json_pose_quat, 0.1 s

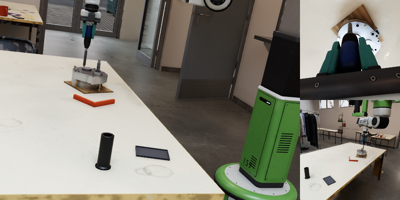R 718 -545 243, 0 1 -100, -100 6 0, 34. Base. Camera 1125 1524 553, -34 -90 -27, -94 31 17
{"arm": {"position": [0.718, -0.545, 0.243], "rotation": [0.005, -0.685, 0.728, 0.002], "gripper": 0.034}, "base": [0.000, 0.000, 0.000]}

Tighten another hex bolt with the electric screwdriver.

{"arm": {"position": [0.717, -0.545, 0.243], "rotation": [0.004, -0.685, 0.728, 0.001], "gripper": 0.000}}
